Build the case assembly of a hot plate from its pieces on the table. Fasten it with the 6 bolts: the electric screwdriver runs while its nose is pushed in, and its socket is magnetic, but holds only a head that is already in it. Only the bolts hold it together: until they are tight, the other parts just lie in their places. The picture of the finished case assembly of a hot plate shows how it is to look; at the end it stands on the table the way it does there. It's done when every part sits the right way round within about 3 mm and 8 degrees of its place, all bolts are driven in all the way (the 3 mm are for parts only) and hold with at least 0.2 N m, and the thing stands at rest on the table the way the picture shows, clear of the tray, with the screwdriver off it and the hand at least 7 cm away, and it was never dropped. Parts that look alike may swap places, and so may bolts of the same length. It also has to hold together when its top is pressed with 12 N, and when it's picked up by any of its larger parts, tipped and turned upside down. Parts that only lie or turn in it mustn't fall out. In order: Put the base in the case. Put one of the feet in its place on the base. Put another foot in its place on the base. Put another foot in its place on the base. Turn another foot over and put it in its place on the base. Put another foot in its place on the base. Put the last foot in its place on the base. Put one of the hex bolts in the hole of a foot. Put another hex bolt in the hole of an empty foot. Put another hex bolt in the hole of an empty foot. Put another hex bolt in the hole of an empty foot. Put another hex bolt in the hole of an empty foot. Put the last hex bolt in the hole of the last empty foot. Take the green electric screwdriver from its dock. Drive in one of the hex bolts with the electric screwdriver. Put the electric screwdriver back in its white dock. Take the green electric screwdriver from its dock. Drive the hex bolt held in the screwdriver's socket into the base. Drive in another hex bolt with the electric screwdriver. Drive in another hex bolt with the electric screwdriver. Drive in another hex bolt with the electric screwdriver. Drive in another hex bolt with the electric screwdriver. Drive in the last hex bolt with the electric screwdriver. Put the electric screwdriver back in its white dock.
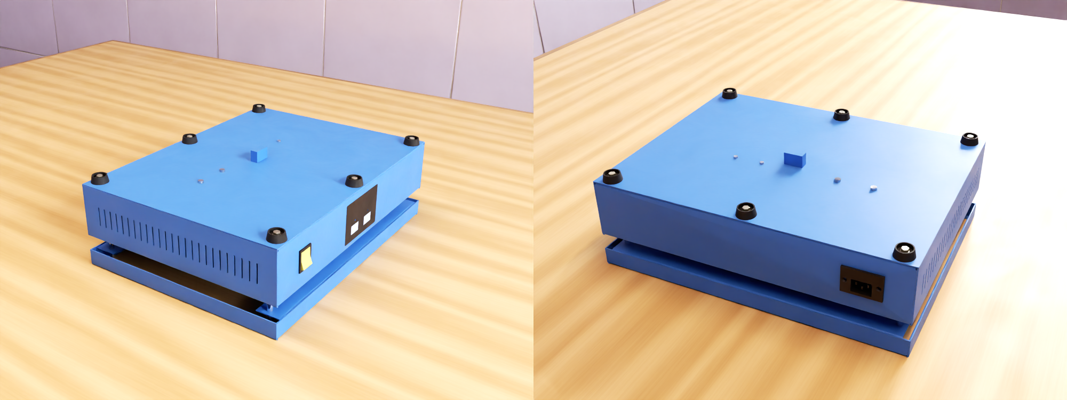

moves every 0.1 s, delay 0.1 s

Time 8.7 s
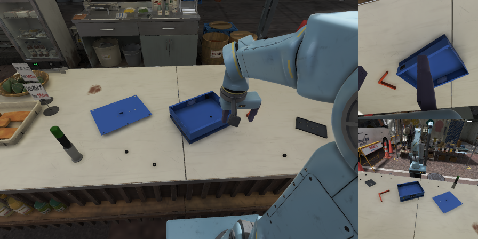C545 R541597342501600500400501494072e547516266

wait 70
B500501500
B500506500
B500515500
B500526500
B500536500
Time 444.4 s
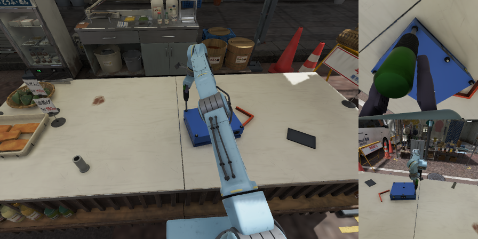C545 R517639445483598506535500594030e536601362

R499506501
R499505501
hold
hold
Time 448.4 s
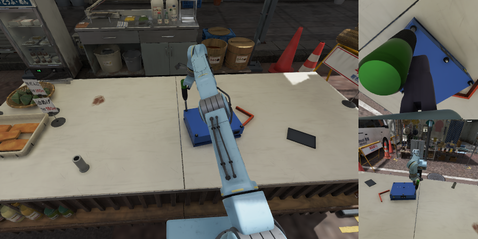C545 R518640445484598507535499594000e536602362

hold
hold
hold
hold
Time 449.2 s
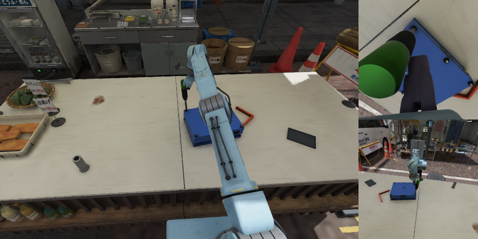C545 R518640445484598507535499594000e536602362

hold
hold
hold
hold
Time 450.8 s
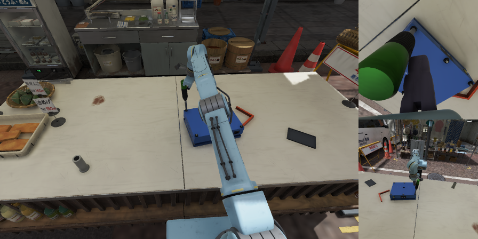C545 R517640445484598507535499594000e536602362

hold
hold
hold
hold
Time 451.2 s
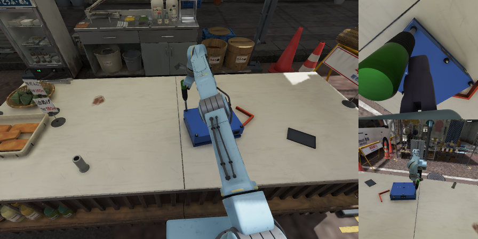C545 R517640445484598507535499594000e536602362

hold
hold
hold
hold
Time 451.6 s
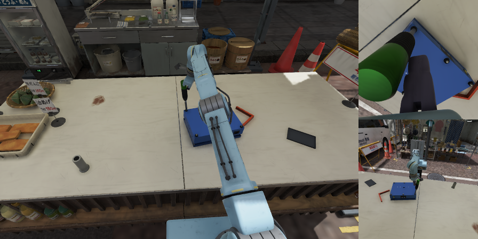C545 R517640445484598507535499594000e536602362

hold
hold
hold
hold
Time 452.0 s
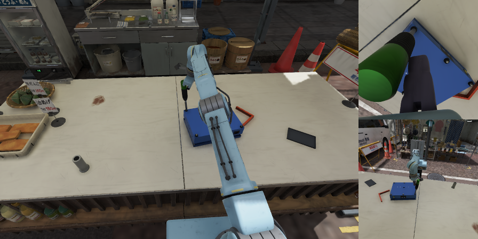C545 R517640445484598507535499594000e536602362

hold
hold
hold
hold
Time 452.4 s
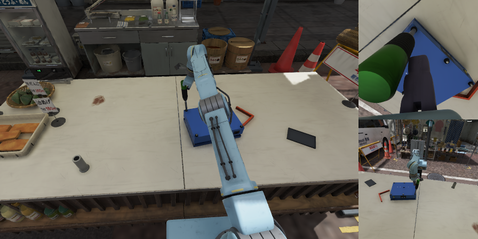C545 R517640445484598507535499594000e536602362

hold
hold
hold
hold
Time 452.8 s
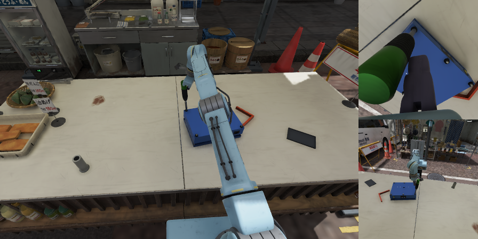C545 R517640445484598507535499594000e536602362

hold
hold
hold
hold
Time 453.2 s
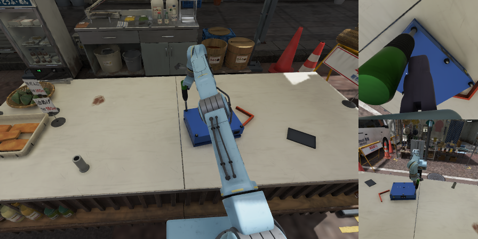C545 R517640445484598507535499594000e536602362

hold
hold
hold
hold
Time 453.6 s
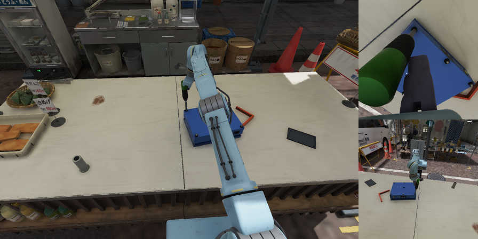C545 R517640445484598507535499594000e536602362

hold
hold
R500500500
hold
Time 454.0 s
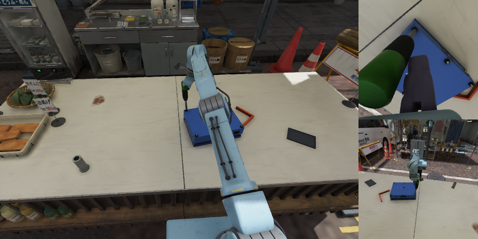C545 R517640445483598507535500594000e536602362

hold
hold
hold
hold
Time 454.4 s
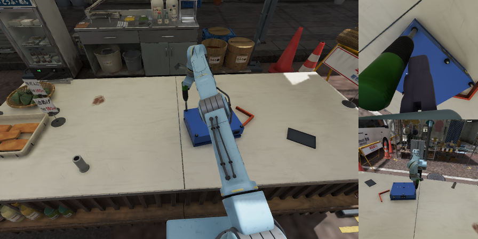C545 R517640445483598507535500594000e536602362

hold
hold
hold
hold
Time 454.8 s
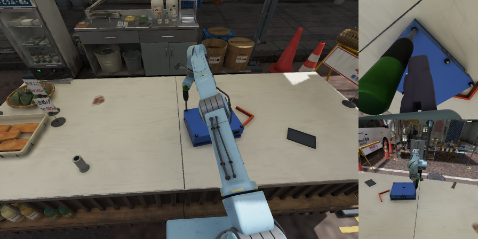C545 R517640445483598507535500594000e536602362

hold
hold
hold
hold
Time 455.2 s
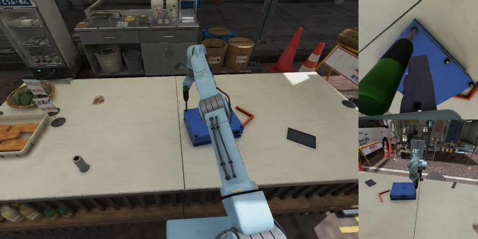C545 R517640445483598507535500594000e536602362

hold
hold
hold
hold
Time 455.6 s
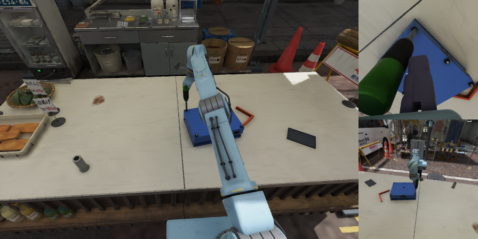C545 R517640445483598507535500594000e536602362

hold
hold
hold
hold
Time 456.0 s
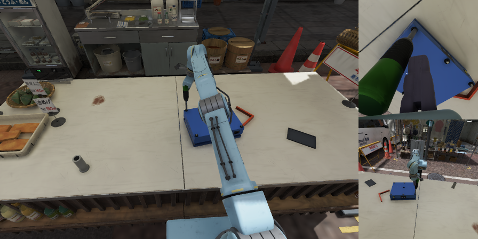C545 R517640445483598507535500594000e536602362

hold
hold
hold
hold
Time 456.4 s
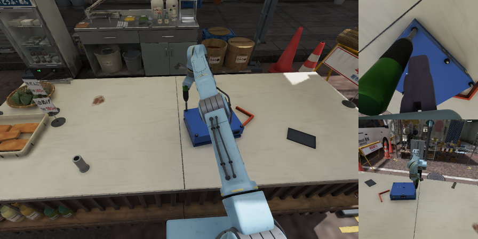C545 R517640445483598507535500594000e536602362

hold
hold
hold
hold
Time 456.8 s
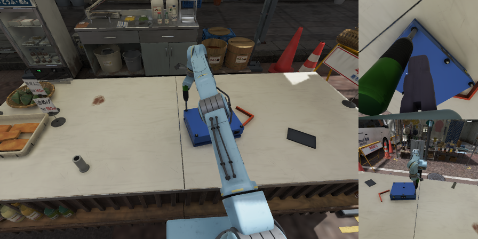C545 R517640445483598507535500594000e536602362

hold
hold
hold
hold
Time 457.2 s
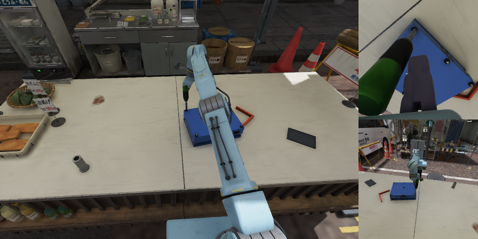C545 R517640445483598507535500594000e536602362

hold
hold
hold
hold
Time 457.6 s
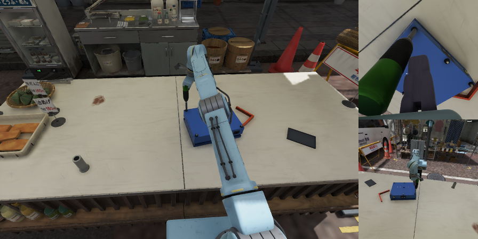C545 R517640445483598507535500594000e536602362

hold
hold
hold
hold
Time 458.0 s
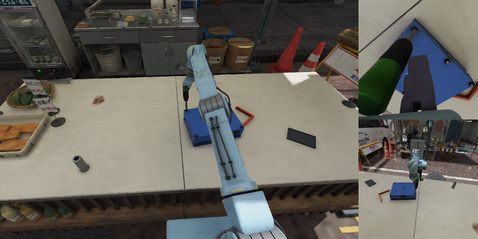C545 R517640445483598507535500594000e536602362

hold
hold
hold
hold
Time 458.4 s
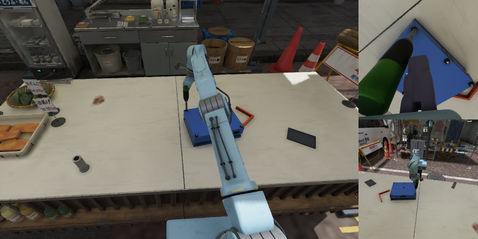C545 R517640445483598507535500594000e536602362

hold
hold
hold
hold
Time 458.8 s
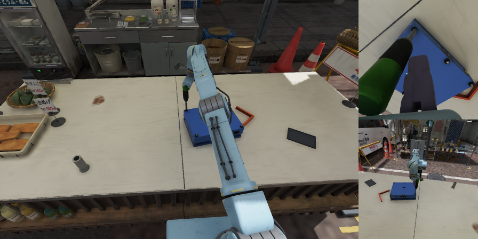C545 R517640445483598507535500594000e536602362

hold
hold
hold
hold
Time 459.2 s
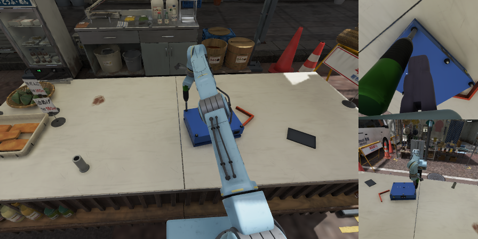C545 R517640445483598507535500594000e536602362

hold
hold
hold
hold
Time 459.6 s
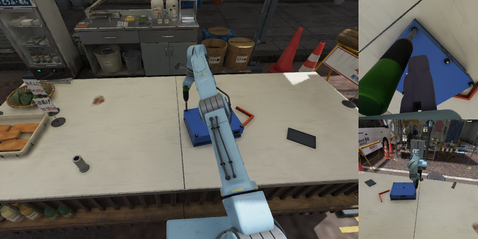C545 R517640445483598507535500594000e536602362

hold
hold
hold
hold
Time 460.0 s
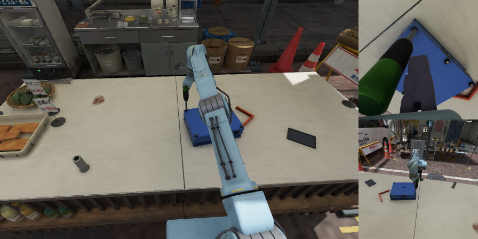C545 R517640445483598507535500594000e536602362

hold
hold
hold
hold
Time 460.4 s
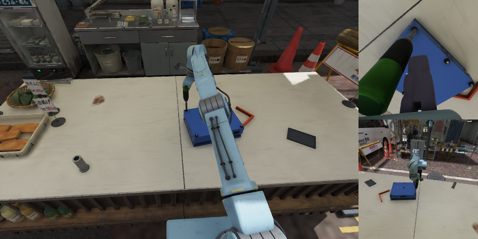C545 R517640445483598507535500594000e536602362

hold
hold
hold
hold
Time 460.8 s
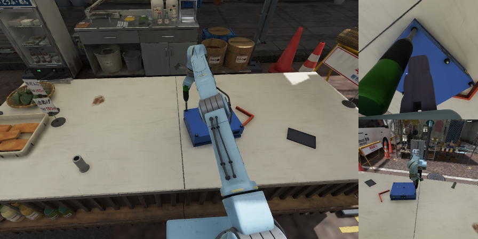C545 R517640445483598507535500594000e536602362

hold
hold
hold
hold
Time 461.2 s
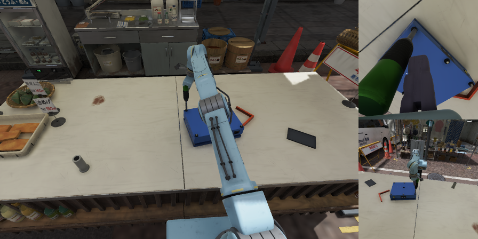C545 R517640445483598507535500594000e536602362

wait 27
R501500500e499494499
R500500500e500500500
hold
hold
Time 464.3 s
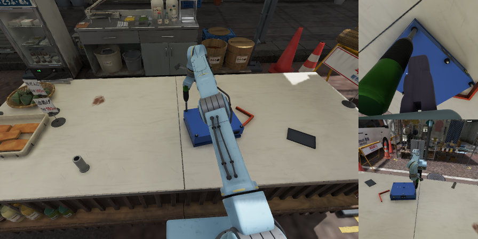C545 R517641445483598507535500594000e536602362

hold
hold
hold
hold
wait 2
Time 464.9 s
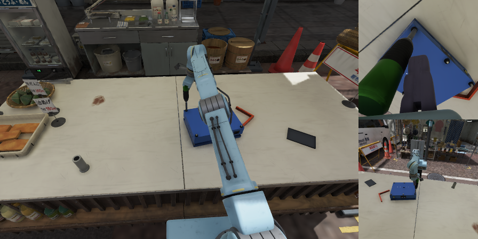C545 R517641445484598507535500594000e536602362

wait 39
R502500500500500501500e497490498
R504500499500501502500
R507499499501501502500
R509500498501500503500
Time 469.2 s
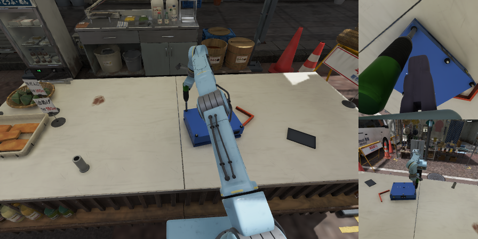C545 R519641445481598507536500593000e534595360

R511500498501500503500
R511500498501500503500
R508500498
R506501499501500501500
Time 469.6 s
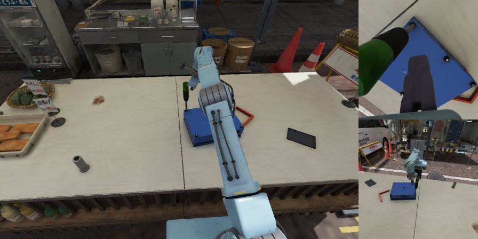C545 R523641444477597508535500594000e535588358

hold
R500500499500500501540
R499500500501500501540e503493498
R499500499504500501540
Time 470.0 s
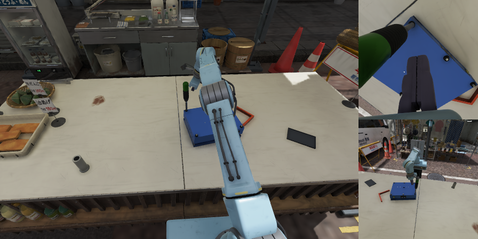C545 R524641444476597509535500594014e536586358

R497500497506500502540
R496501495507500503500
R497500496506500503500
R499499497504500502500
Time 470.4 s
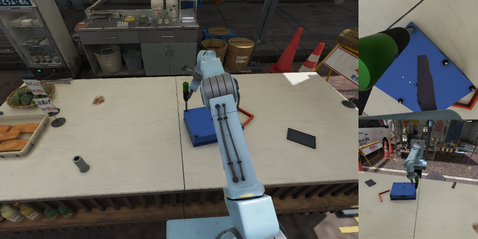C545 R522641442472594518535492593054e534575353

R499500499502500500500
R499500500501500500500
hold
hold
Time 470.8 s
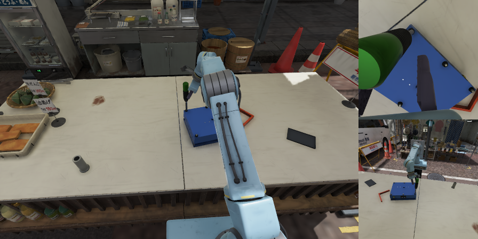C545 R522641442472594520535490593054e534574353

hold
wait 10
R500500500500500500496
R499500500
R498500501
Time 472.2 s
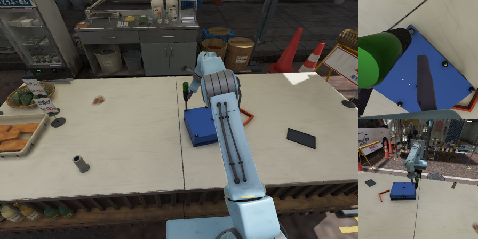C545 R522641442472594520535490593050e534574353

R495499502
R492498502500500499500
R489498502
R488498503
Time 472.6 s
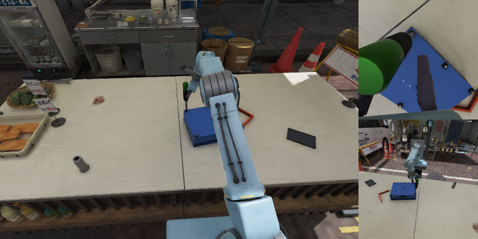C545 R519641443473594520535490593050e532575353

R490500503
R492501501
R494501500500500499500
R496500500
